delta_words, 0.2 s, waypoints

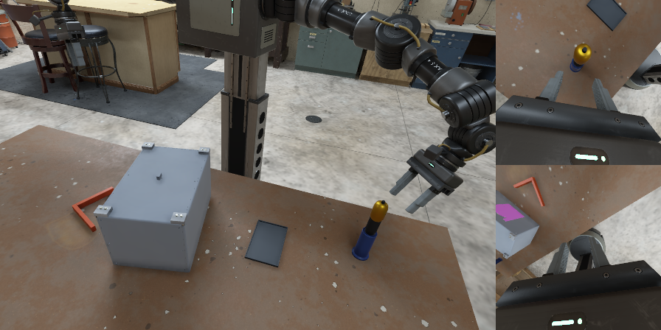R -567 320 1005, 13 97 -20, -73 23 64, 39. L 418 472 534, -47 88 -10, -20 0 98, 56. Base. Camera 678, 3 58 81, 100 -5 0

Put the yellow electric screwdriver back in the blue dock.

done
